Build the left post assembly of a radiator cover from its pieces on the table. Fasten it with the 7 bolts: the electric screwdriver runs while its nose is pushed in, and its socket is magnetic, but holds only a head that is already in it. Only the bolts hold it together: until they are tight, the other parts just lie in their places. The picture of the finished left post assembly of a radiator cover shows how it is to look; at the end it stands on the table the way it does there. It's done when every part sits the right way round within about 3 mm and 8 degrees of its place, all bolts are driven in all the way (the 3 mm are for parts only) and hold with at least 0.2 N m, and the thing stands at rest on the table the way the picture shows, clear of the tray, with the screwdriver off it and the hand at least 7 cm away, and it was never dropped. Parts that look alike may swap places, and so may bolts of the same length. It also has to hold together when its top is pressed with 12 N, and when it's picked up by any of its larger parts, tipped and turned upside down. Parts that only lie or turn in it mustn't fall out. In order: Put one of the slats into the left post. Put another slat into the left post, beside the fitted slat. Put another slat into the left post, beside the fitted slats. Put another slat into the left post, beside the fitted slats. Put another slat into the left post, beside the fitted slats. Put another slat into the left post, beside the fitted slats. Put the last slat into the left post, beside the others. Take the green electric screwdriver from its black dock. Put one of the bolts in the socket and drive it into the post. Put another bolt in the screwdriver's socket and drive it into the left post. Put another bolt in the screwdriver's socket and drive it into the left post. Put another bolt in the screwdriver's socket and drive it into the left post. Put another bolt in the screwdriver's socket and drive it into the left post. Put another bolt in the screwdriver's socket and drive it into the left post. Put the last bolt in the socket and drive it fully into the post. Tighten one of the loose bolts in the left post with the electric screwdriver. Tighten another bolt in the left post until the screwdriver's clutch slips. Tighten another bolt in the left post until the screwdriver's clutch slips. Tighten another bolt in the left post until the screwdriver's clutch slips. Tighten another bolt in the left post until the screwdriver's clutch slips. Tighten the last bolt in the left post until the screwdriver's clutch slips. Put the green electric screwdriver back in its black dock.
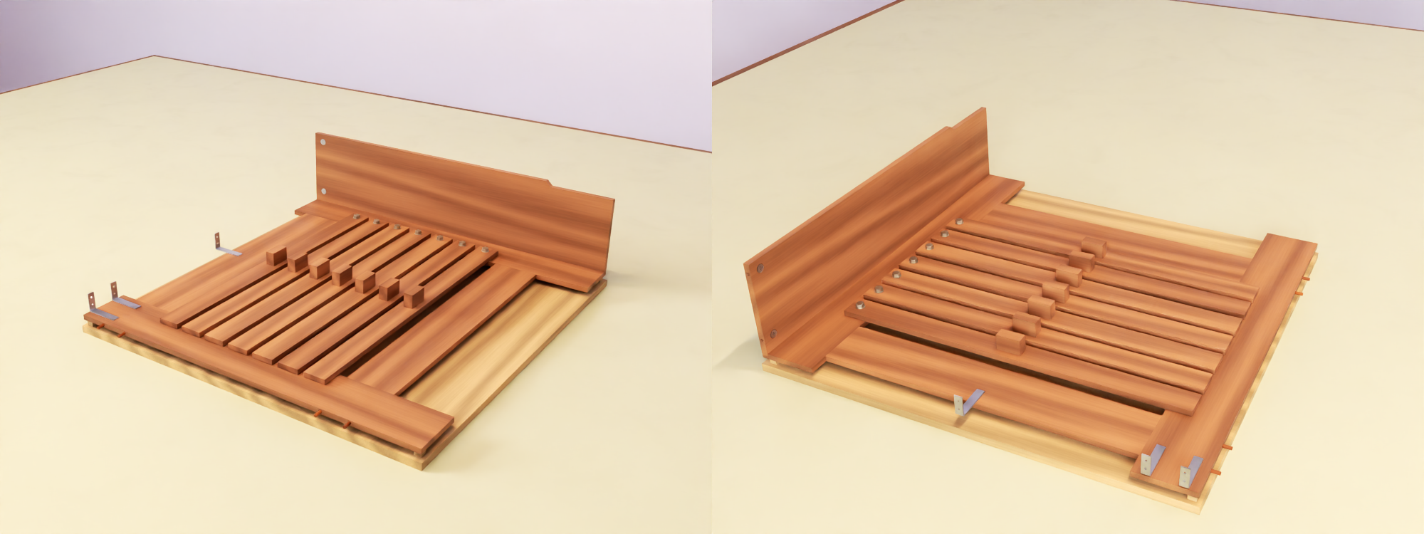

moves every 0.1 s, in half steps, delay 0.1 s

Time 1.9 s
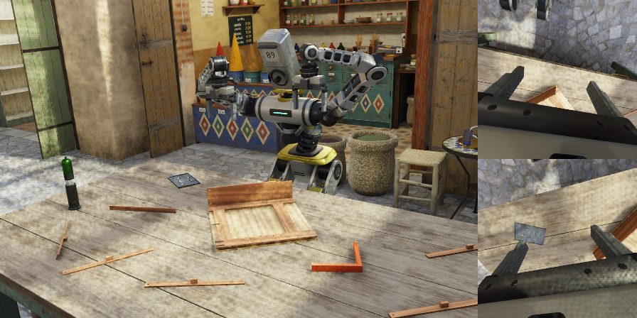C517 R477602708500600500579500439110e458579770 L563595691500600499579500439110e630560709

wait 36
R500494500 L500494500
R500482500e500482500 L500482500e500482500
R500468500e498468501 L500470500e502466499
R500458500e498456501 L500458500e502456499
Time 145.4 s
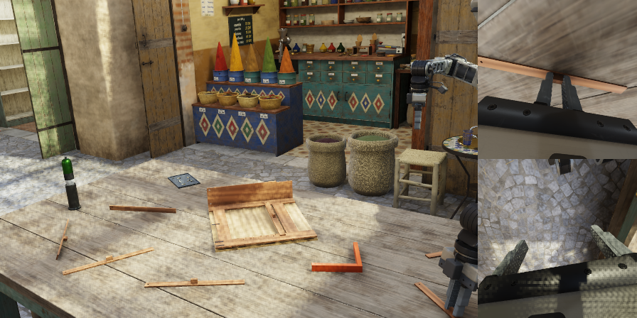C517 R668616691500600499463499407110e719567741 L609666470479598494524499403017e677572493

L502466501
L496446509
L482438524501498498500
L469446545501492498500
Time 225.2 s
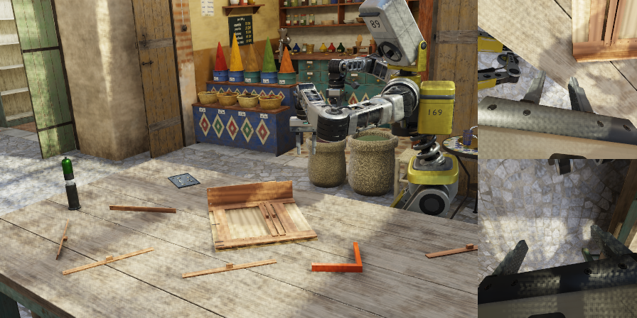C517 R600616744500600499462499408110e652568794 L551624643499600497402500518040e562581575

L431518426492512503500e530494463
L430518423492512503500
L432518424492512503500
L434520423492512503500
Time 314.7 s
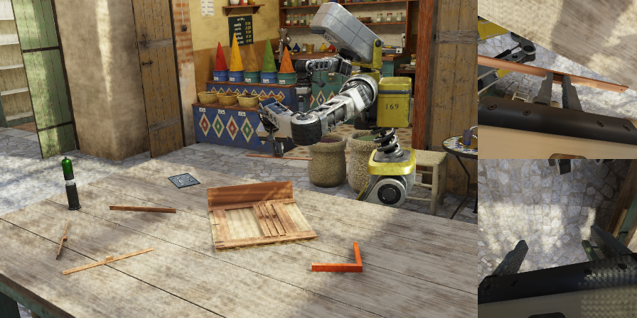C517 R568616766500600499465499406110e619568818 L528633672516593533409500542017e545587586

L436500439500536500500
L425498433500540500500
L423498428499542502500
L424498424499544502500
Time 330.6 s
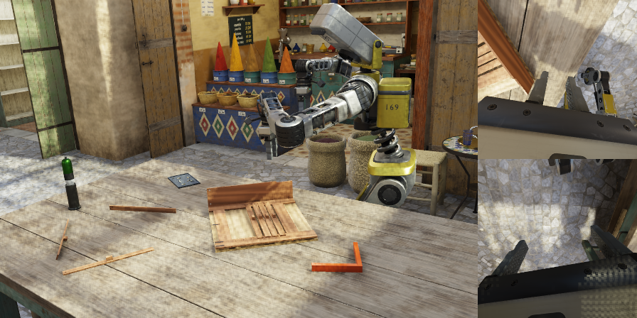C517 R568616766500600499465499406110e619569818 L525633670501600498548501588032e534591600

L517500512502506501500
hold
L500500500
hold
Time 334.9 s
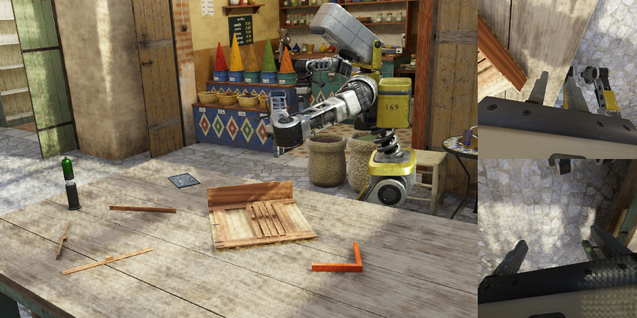C517 R568616766500600499465499406110e619569818 L530633673499600500553501585032e532592602

E389464
E370458
E365457
E374460
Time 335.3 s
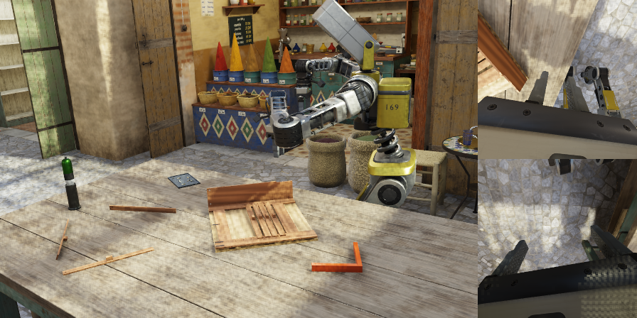C517 R568616766500600499465499406110e619569818 L530633673499600500553501585032e532592602

E397467
E432478
hold
hold
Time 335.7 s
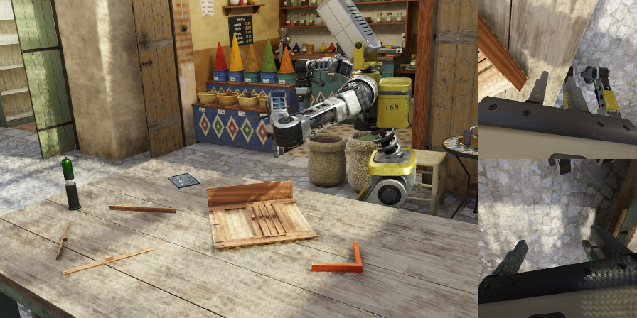C517 R568616766500600499465499406110e619569818 L530633673499600500553501585032e532592602

hold
hold
hold
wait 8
R501500502 L498500501 B500500495
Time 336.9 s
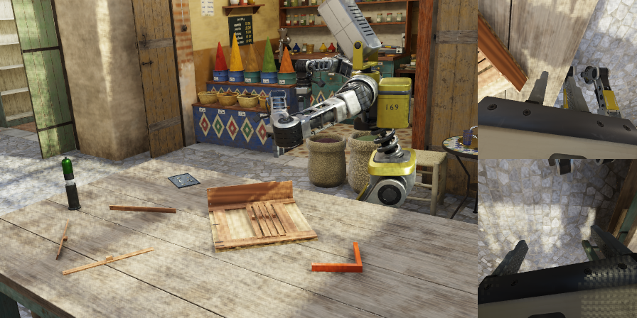C517 R568616766500600499465499406110e619569818 L530633673499600500553501585032e532592602

R508500507500504500500 L497500510500504500500 B500500482
R521500514500508500500 L497500525500508500500 B500500465
R533500522500510500500 L499500540500512500500 B500500450
R537500521500512500500 L500500543500512500500 B500500442
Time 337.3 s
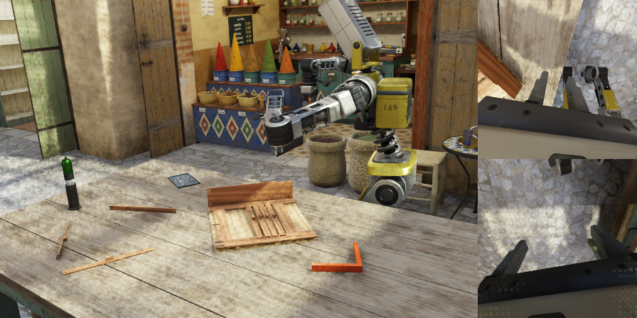C517 R577616772500600499454499411110e629569819 L529634684499600500563500578032e526592610

R529500514500510500500 L500500533500508500500 B500500441
R514500505 L500500514500504500500 B500500448
R496500499500498500500 L500500494500500500500 B500500461
R476500491500494500500 L496500476500494500500 B500500478
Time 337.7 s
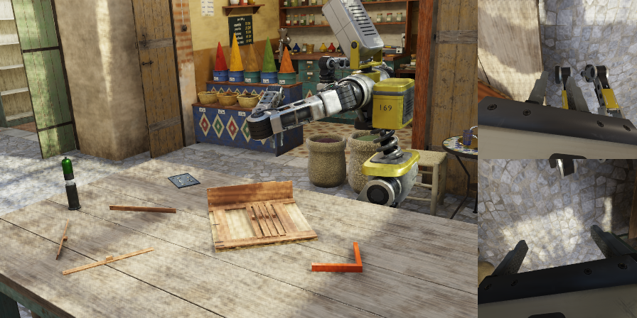C517 R597616781500600499436499423110e659570815 L531633706499600500578501562032e513594636

R461500488500490500500 L492500461500488500500 B503500494
R460500487500488500500 L493500457500488500500 B510500501
R470500490500490500500 L496500469500490500500 B522500501
R484500495 L497500488 B534500499
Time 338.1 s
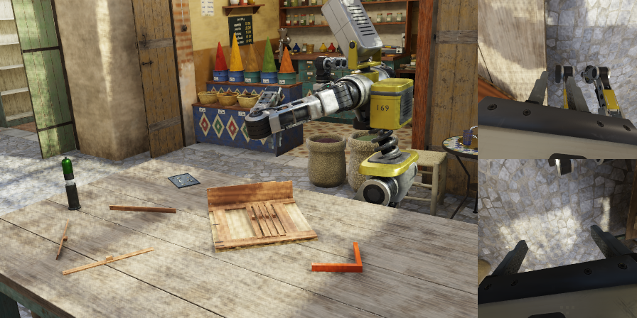C517 R590616781500600499440499420110e654570816 L527633702499600500575501566032e511592634

R492502501 L497502498 B543500499
Re500492500 B551500499
B558500499
R499500502500498500500 B562500499
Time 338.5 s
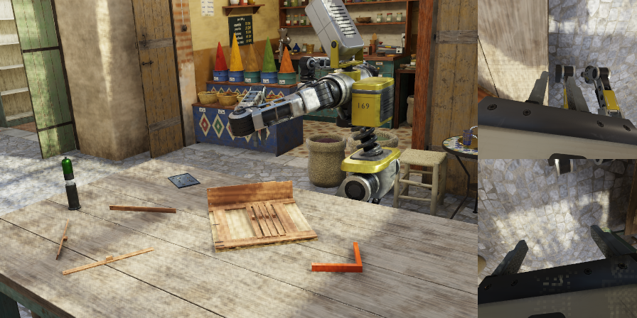C517 R573616793500600499440499420110e637569827 L511633713499600500574501567032e497592642

B564500499
B564500499
B562500500
B558500500
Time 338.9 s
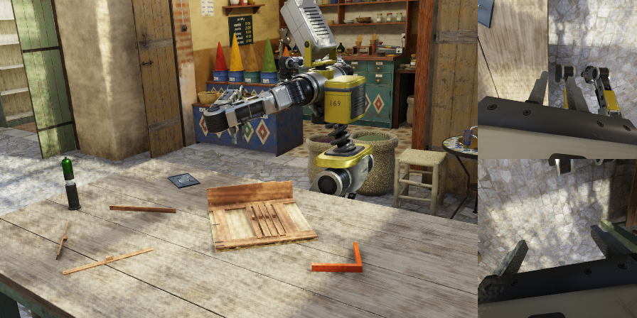C517 R550616810500600499441499419110e615568844 L488634730499600500574501567032e474591659

B551500499
B543500499
B534500500
R501500498 B524500500
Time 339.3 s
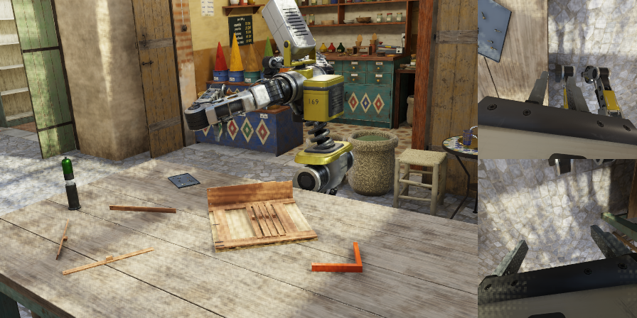C517 R533616823500600499441499419110e597568858 L471634744499600500574501567032e456591674

B513500500
hold
R500498497 L502498497 B499500504
R495500496500498500500 L500500493500498500500 B499500509
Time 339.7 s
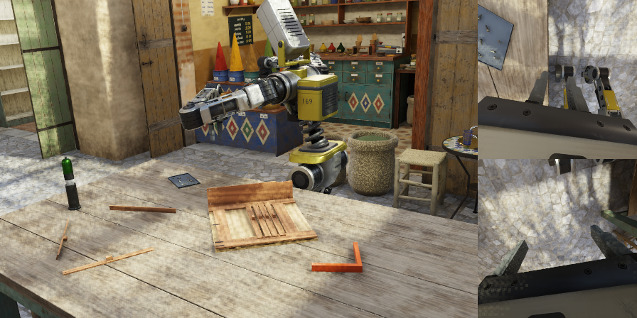C517 R529616826500600499441499419110e591568862 L467633747499600500574501567032e450591678

R488500496 L497500488500496500500 B500500514
R486500495500496500500 L498500486500494500500 B501500519
R488500496500496500500 L501500486 B501500524
R487500494500496500500 L501500486500496500500 B500500528
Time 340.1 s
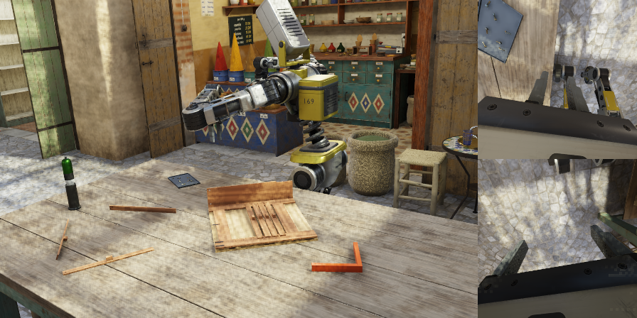C517 R522616823500600499447499415110e584568863 L467633739499600500569501573032e454591671

R488500492500496500500 L499500486500496500500 B500500532
R490500494500496500500 L499500486500496500500 B500500536
R489500495500496500500 L500502486500496500500 B500500541
R487500493500496500500 L501500487500496500500 B500500545
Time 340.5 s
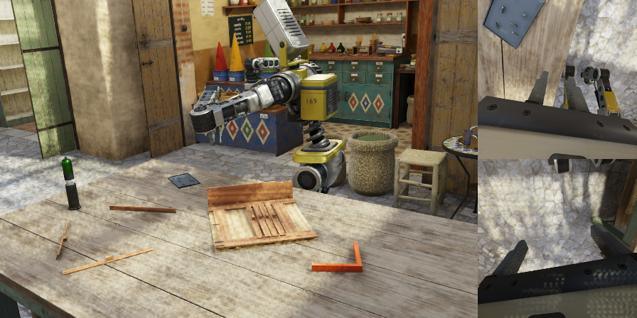C517 R511616817500600499459499409110e568568864 L467633726499600500558501581032e462590657

R489500491500496500500 L502500487500496500500 B500500549
R491500492500496500500 L502500487500496500500 B500500553
R491500492500496500500 L503500487500496500500 B500500557
R491500492500496500500 L502500489 B500500560
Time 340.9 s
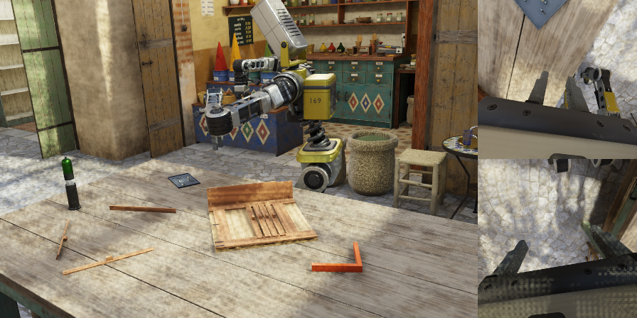C517 R495616804501600499479499402110e539568861 L472633706499600500540501592032e482589635

R493500493 L503500491500498500500 B500500563
R494500494500498500500 L504500491500496500500 B500500566
R495500491500496500500 L504500491 B500500569
R496500491 L505500491500498500500 B500500572
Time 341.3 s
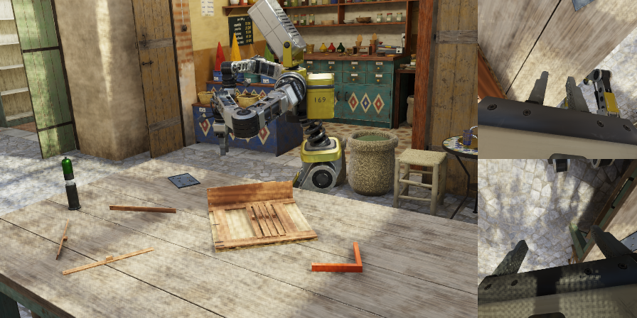C517 R483616789501600499498499400110e519568855 L479633688499600499521501598032e500588623

R494500492500498500500 L506500493500498500500 B500500575
R495500493500498500500 L506500494500496500500 B500500577
R498500494 L505500495 B500500579
R499500494500498502500 L505500495 B500500580
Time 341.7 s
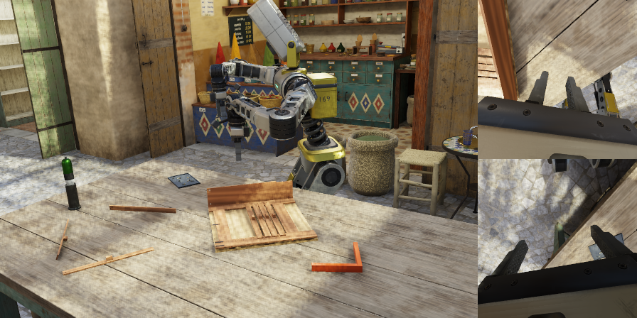C517 R472616767502600499523499403110e492568840 L494633669499600499496501600032e530587610

R499500494 L503500495500498500500 B500500582
R500498496500498500500 L504500498 B500500583
R500498496 L504500498 B500500584
R500500496 B500500585
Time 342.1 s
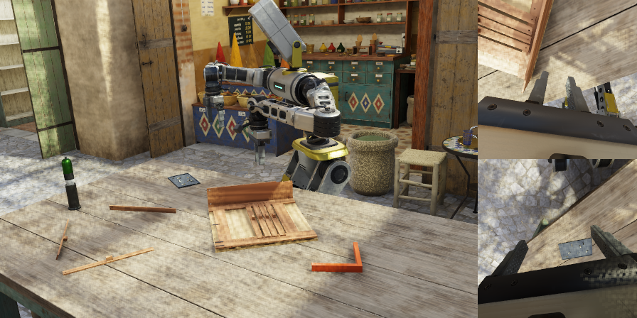C517 R468616742501600500548499412110e468567817 L514633653499600499470501595032e564587606

L502500498 B500500585
R500500498500498500500 B500500585
B500500585
R500500500 B500500585
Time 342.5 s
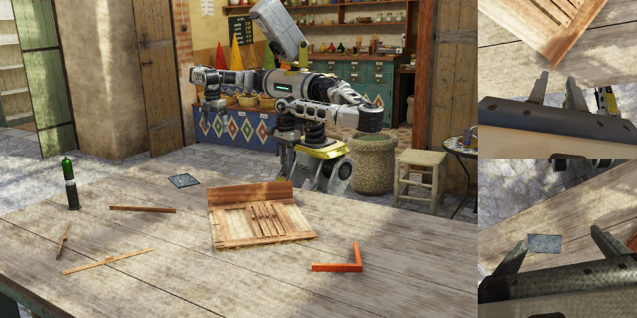C517 R470616716501600500570499429110e450567789 L538633643499600499446501584032e599587611

B500500584
R499500502 B500500583
L497500501 B500500582
R499500502498502499500 B500500581
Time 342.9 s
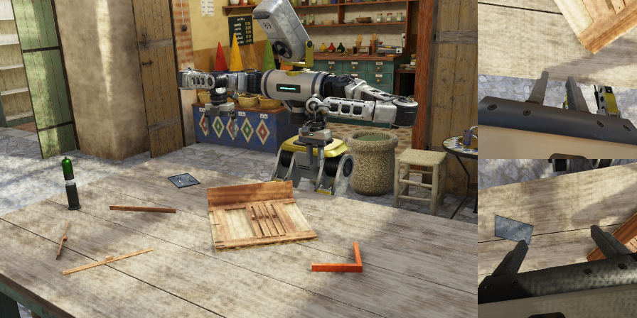C517 R479616690501600501588499452110e439567750 L566633639500600499424501565032e637587628

R498500503 L497500500 B500500579
R498500506 L496500499 B500500577
R497500506500502500500 L493500499500502500500 B500500575
R496500504 L493500498 B500500572
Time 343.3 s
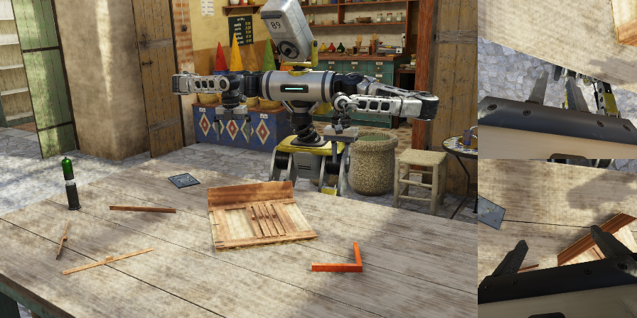C517 R490616674502600501596499470110e438568728 L585633642500600499412501548032e654587643

R495500504500502500500 L494500500500502500500 B500500570
R495500506498502501500 L493500498500502500500 B500500567
R494500506498502501500 L493500497500504500500 B500500564
R491500505500502500500 L492500498 B500500560
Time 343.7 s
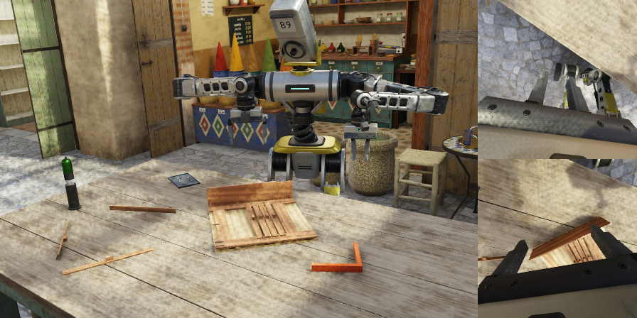C517 R505616660501600500600499492110e443568697 L605633649500600499404500528032e674588668

R492500506500504500500 L491500496500502500500 B500500557
R492500506 L491500495500502500500 B500500554
R492500506500502500500 L491500495500504500500 B500500550
R491500505500504500500 L492500495 B500500546
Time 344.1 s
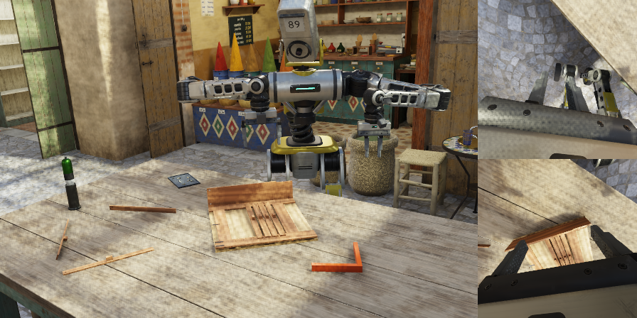C517 R516616653501600501600499505110e448568683 L616633655500600499401500515032e681589681

R489500506500504500500 L489500493500504500500 B500500541
R489500505500504500500 L489500493500504500500 B500500537
R489500505500504500500 L490500492500504500500 B500500533
R489500505500504500500 L490500492500504500500 B500500529
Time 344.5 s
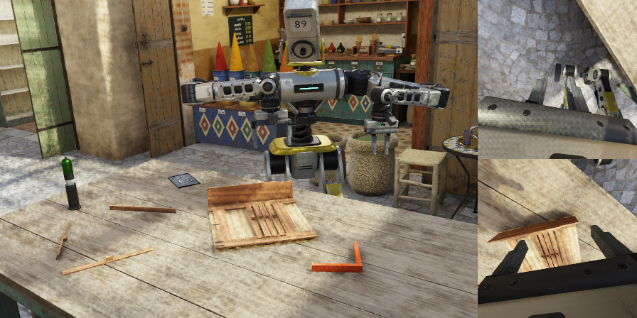C517 R524616648501600501599499514110e454568671 L624633661500600499400500505032e686589694

R487500507500504500500 L490500492500504500500 B500500524
R487500507500504500500 L490500492500504500500 B500500519
R487500504500504500500 L488500490500504500500 B500500515
R486500504500504500500 L488500490500504500500 B500500510
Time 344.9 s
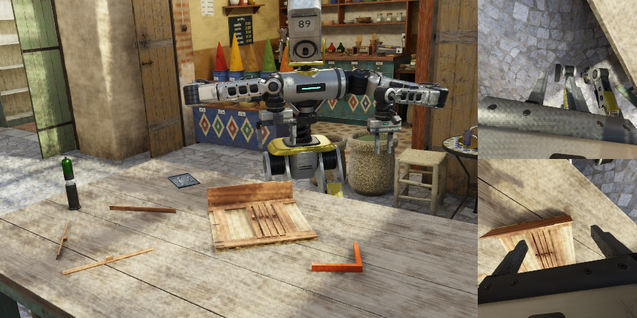C517 R528616647501600501598499518110e457569664 L627633663500600499400500502032e687591701

R487500506500504500500 L491500491500504500500 B500500505
R487500506500504500500 L489500491500504500500
R489500506500504500500 L491500493500504500500
R492500503 L493500495
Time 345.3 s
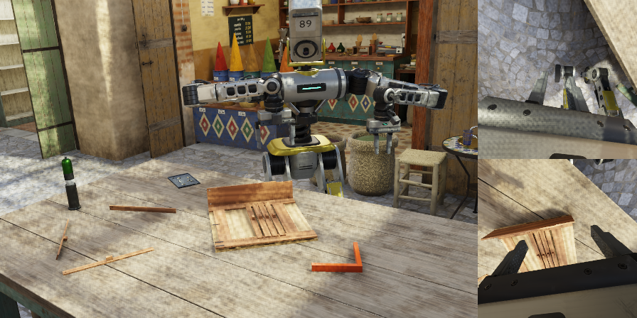C517 R526616648501600500599499516110e456569665 L625633662500600499400500503032e686591700

R496500503 L495500497
hold
hold
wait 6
E495501
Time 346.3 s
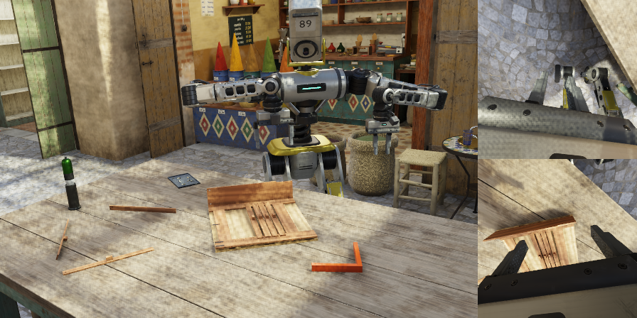C517 R525616648501600501599499516110e455569666 L625633661500600499400500504032e685592698

E476507
E445515
E415524
E398529
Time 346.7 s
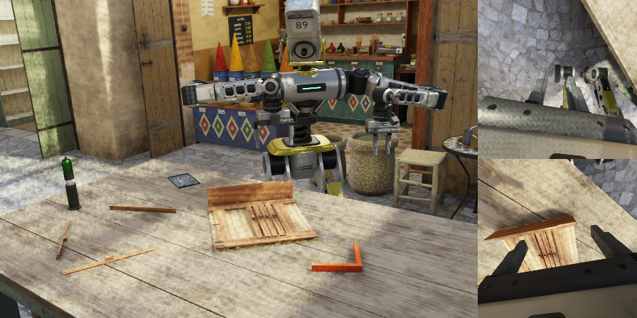C517 R525616648501600501599499516110e455569666 L625633661500600499400500504032e685592698

E403527
E428520
hold
hold
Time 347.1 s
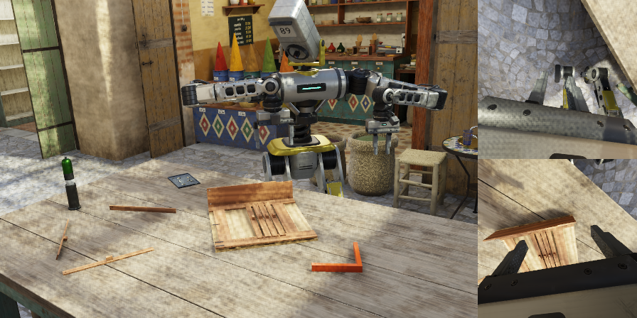C517 R525616648501600501599499516110e455569666 L625633661500600499400500504032e685592698

hold
hold
hold
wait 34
R491502495500506500500
